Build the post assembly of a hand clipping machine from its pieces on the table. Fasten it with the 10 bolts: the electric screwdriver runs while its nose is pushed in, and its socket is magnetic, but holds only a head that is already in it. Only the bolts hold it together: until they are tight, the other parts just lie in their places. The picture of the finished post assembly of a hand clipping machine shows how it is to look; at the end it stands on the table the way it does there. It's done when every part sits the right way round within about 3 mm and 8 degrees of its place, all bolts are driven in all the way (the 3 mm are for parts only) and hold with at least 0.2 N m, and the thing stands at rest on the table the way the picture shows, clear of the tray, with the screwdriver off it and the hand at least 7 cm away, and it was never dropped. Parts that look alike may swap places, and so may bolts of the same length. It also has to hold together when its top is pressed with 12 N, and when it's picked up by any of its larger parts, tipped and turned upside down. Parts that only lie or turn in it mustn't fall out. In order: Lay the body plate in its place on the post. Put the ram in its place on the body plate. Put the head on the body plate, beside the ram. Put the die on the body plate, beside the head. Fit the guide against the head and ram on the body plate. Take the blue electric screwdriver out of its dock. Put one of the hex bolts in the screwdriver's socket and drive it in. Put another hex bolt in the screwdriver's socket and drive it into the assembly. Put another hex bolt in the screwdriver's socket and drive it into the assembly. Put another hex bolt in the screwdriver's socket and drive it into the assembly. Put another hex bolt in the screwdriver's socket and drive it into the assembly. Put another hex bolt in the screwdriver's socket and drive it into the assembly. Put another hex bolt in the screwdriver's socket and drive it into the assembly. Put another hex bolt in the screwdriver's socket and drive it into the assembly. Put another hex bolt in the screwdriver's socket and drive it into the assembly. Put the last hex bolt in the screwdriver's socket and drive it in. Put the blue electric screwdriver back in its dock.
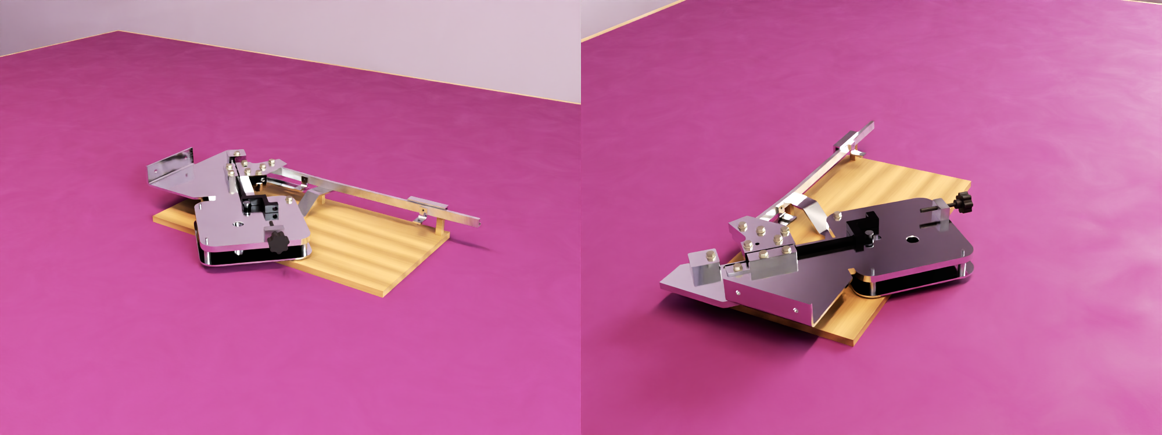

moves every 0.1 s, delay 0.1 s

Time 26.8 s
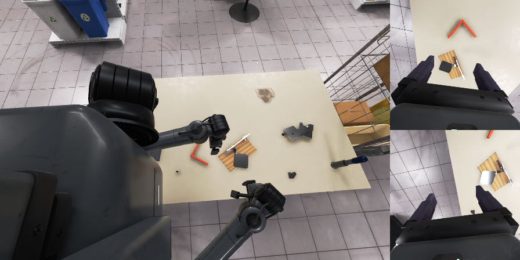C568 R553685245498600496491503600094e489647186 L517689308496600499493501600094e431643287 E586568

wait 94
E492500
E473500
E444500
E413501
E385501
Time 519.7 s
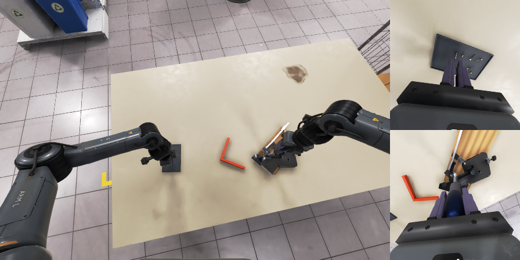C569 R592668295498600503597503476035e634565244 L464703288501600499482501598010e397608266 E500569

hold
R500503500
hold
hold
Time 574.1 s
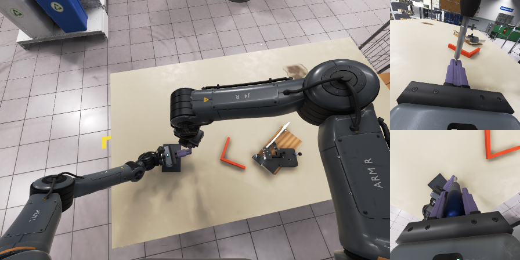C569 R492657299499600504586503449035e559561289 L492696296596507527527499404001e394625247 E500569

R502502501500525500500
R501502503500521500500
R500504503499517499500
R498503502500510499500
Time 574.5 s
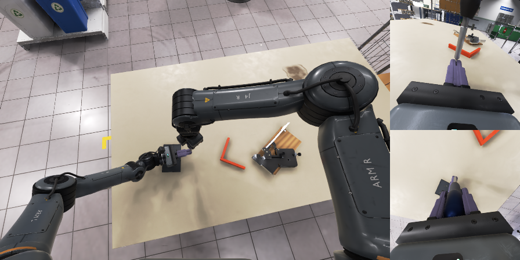C569 R493658299499600504563503422035e559561289 L492697296596507527527499404001e395626247 E500569

R498502500501501500500
R499502498501487500500
R501503497501473500500e497492499
R502503497501465500500 Le498502501
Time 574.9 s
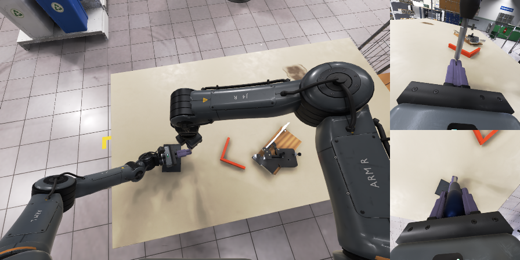C569 R493658299500600504569503428035e558562289 L492697296596507527527499404001e395625247 E500569

R503502498500461500500
R503502501500459500500
R502504501499460499500e498498500
R500502501499462499500
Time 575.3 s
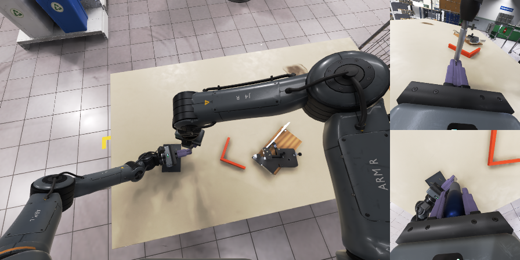C569 R492658299496600504597505477035e558556289 L492697296596507527527500404002e394625247 E500569

R499502501500466499500
R499502500500474499500
R500502499500481499500
R501502499500489500500
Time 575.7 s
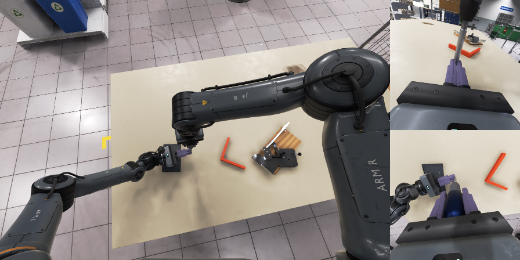C569 R491659298496600502598503521035e556554289 L492697296596507527527500404002e394625247 E500569

R502502500
hold
R501501500
hold
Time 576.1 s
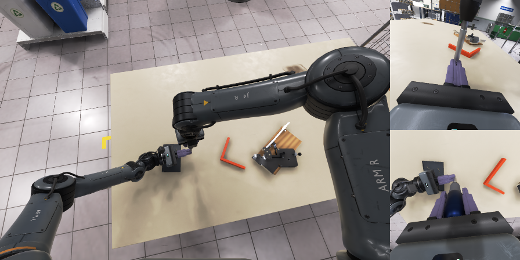C569 R491659298496600502596504527035e556554289 L492697296596507527527500404001e394625247 E500569

R501501500
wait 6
L500499500500500499516
hold
hold
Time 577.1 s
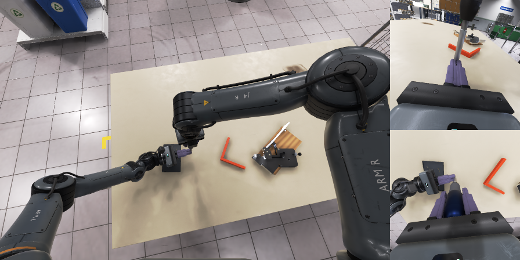C569 R491659298495600502596504527035e557554289 L492697296596507527527499404001e395625247 E500569

hold
hold
hold
hold
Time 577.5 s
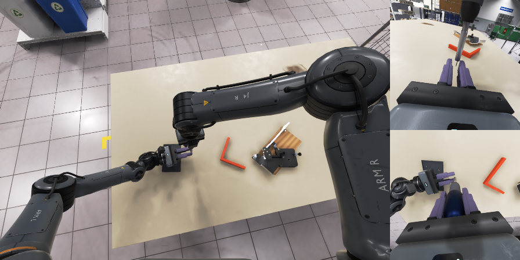C569 R491659298496600501596504527035e556554289 L492697296596506527527500404017e395625247 E500569

hold
hold
hold
hold
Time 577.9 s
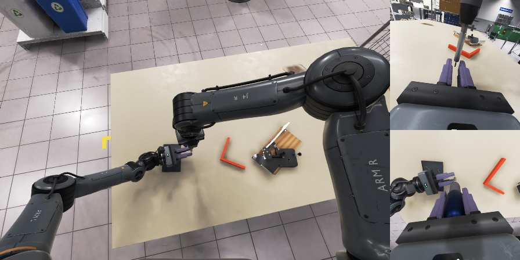C569 R491659298496600502596503527035e556554289 L492697296596506527527499404017e395625247 E500569

hold
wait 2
R500497500
R499494500
R499490500
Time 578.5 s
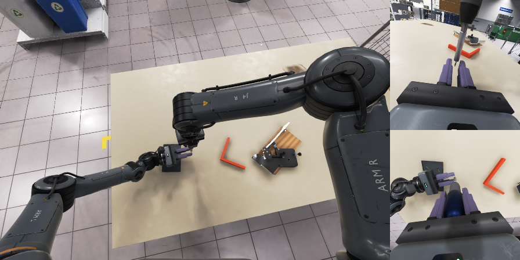C569 R491659298496600502596503528035e556554289 L492697296596506527527499404017e395625247 E500569

R500485499
R500484497
R500487496
R500491496
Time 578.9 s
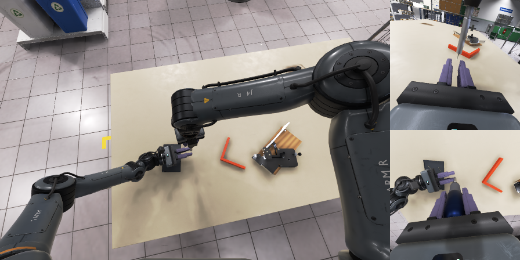C569 R491654297496600502596503527035e557551288 L492697296596506527527499404017e395625247 E500569

hold
hold
hold
hold
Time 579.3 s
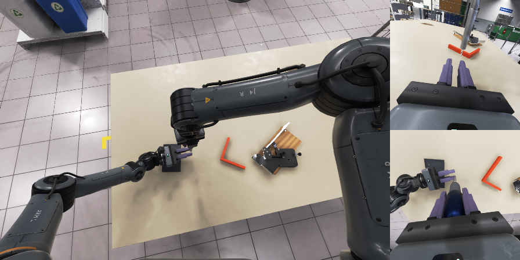C569 R491652296496600502596503528035e558549288 L492697296596506527527499404017e395625247 E500569

hold
hold
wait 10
R504499500500501500500 L496496499
R510499500 L492491498
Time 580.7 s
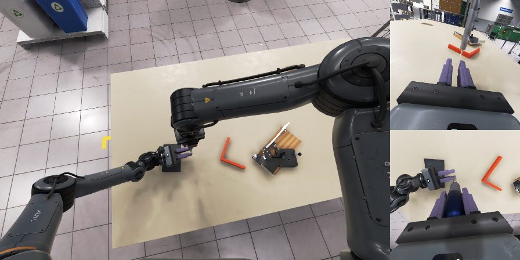C569 R491652296496600502596503527035e558549288 L492696296596506527527499404017e395625247 E500569

R519499501500503500500 L485487496493499502500
R528499501500505500500 L480485494483498503503
R536499500500506500500e532495496 L483491496473495505500
R540500498500506500500 L490501498465493506500
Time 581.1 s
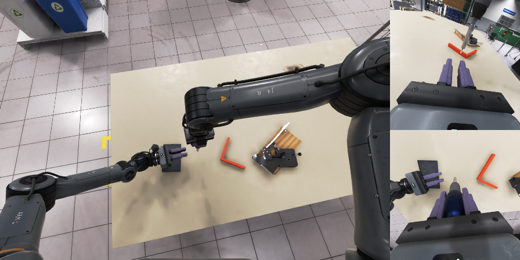C569 R501652297496600502598504522035e566549288 L485691294595514528530483406017e385619246 E500569

R542501499500506500500 L494505498462490506500
R542501500500506499500 L494506497462488507494
R540501500500506499500 L492506496463485508500
R540501500500507500500e535498487 L492506497463483508500
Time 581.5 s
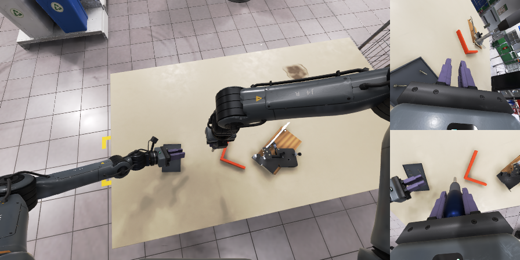C569 R519652296497600503599503513035e582548285 L482693294588540528547440435020e378611246 E500569

R541500499499507500500 L493507497464481508500
R541500499500506500500 L493507497466479508500
R540501499500506500500 L492506497468477509500
R540502498500507500500 L492506497469476510500
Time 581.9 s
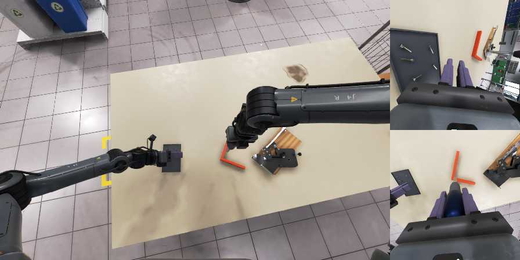C569 R538653296496600503600504503035e598548278 L479696293573564525567427490014e376608246 E500569

R540501498500507499500e535507477 L492505498471473510500e504497510
R541501498500506499500 L492505497472471510497
R542500498500506500500 L491505497474470511507
R542499500500507500500 L491505496476469511500
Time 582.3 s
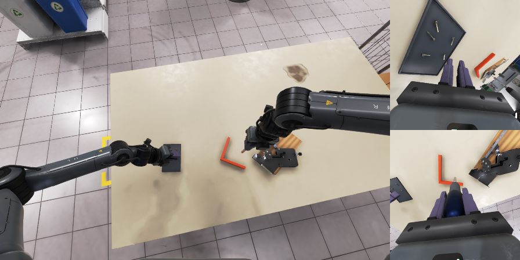C569 R556653295497600503600503493035e613550268 L474698292552583519569446549014e377606249 E500569

R541499500500507500500 L492505497478467512500
R540501500500506500500e528514470 L491505497480466513500
R542502499500506499500 L491504497482465513500
R541502498500506499500 L492504497484465513500
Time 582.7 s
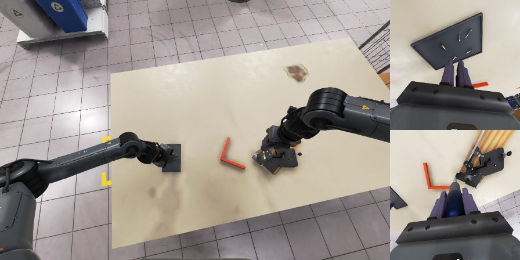C569 R574654295497600503598503483035e626554255 L469701291528595510540478589011e383609254 E500569

R532507499500505500500 L492505497487465514500
R522513500500504500500 L492503498489466514503e526507517
R511514501 L493501498493473511500
R502511501 L495500499496482508500
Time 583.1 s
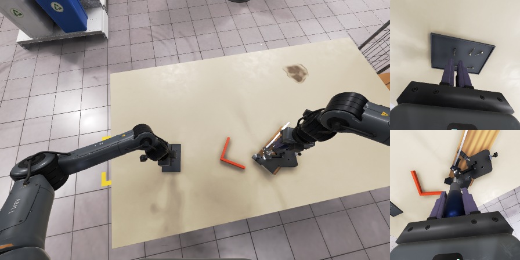C569 R587658295498600503597503476035e633558246 L465702289506600502492499600012e393612260 E500569

R499506500 L498501498498491504495
hold
hold
L501500500499500500505
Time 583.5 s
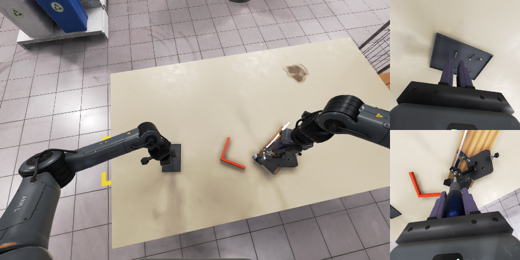C569 R587661295498600504597503476035e633559247 L464702288501600500480500598014e397613262 E500569

hold
hold
L500500500
hold
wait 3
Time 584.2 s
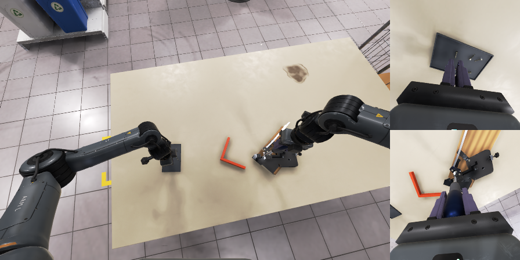C569 R587661295498600504597503476035e633559246 L464702288501600499480501598009e397613262 E500569

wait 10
R499498500
hold
R500500501
hold
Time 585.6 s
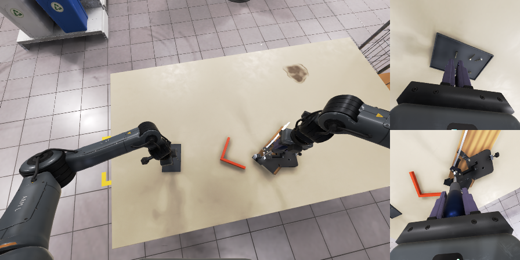C569 R586661295498600504597503476035e633559247 L464702288501600499480501598009e397613262 E500569

R500500500
R500501500
R500502499
R500502500
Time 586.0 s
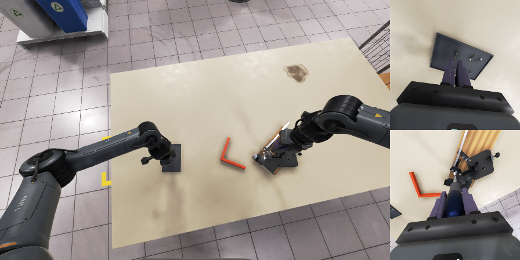C569 R586661295498600504597503476035e633559247 L464702288501600499480501598009e397613262 E500569

R500501501
R501500501
hold
hold
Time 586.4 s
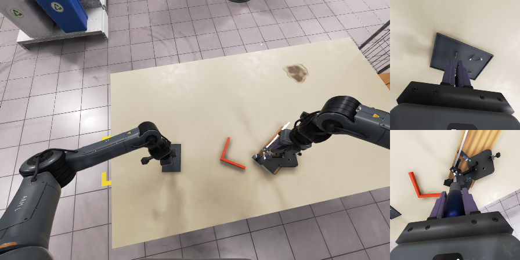C569 R586662295498600503597503476035e632560247 L464702288501600499480501598009e397613262 E500569

R500500500
hold
hold
hold
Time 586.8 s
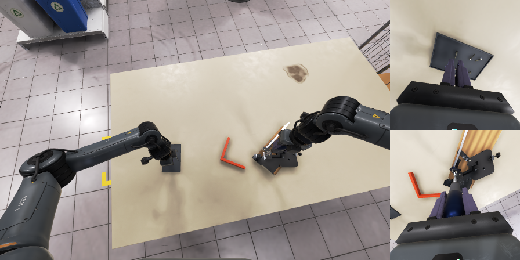C569 R587663295498600504597503476035e632560247 L464702288501600499480501598009e397613262 E500569

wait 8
R500501500
R500502500
hold
R500500500
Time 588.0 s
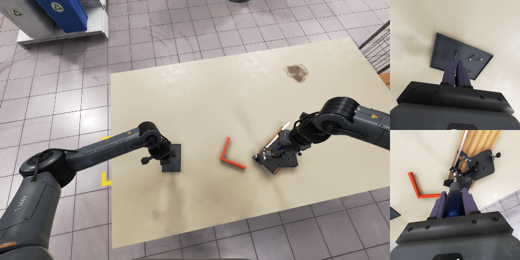C569 R587663295498600504597503476035e632560247 L464702288501600499480501598009e397613262 E500569

hold
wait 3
R500500500e503512495
R500502500
R500502500 L499500500
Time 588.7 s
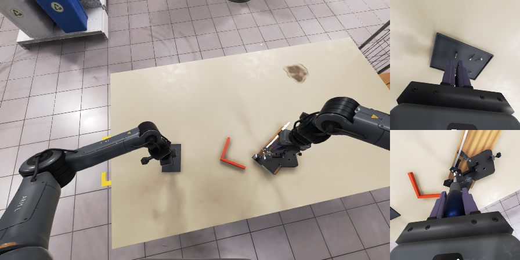C569 R586662295498600504597503476035e633561247 L465701288501600499480501598009e397612262 E500569

R500500501 L499504501
L498512500
R500502500 L498515499
R500502500 L499515500
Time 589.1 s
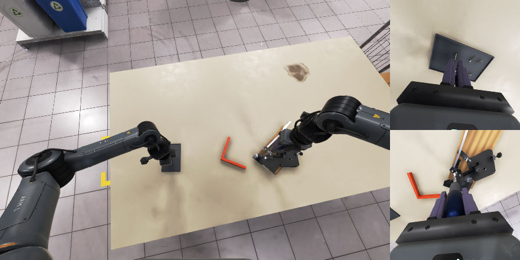C569 R587662295498600503597503476035e633561247 L464702288501600499480501598009e397613262 E500569

R500502500 L500511500
R500503500 L500507499
hold
hold
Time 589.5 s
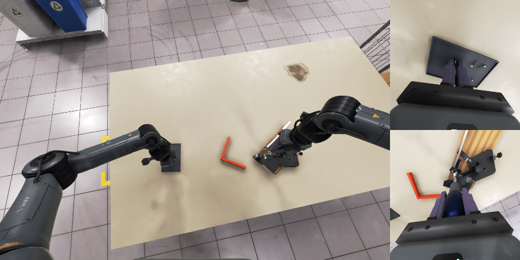C569 R587663295498600503597503476035e633561247 L464707288501600499480501598009e397615261 E500569

L500502499500500500497
R500503499
hold
hold
